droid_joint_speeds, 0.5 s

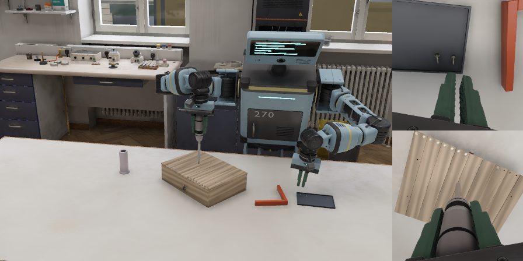R joints 134 53 -84 97 -81 105 51, 518 -310 1035, 3 0 -100, -9 -100 0, 32. L joints 105 33 -84 101 -97 88 58, 488 117 817, -8 -9 -99, -16 -98 10, 7. Torso joints 366. Base. Camera 2054 -68 1643, -92 -15 -37, -17 99 1

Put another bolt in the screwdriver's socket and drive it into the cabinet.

[0.03, 0.41, -0.08, -0.05, -0.09, 0.00, -0.47, 1.00, -0.02, -0.05, -0.04, -0.03, -0.09, 0.08, 0.19, 0.92, -0.008, 0.000, 0.000, 0.000]
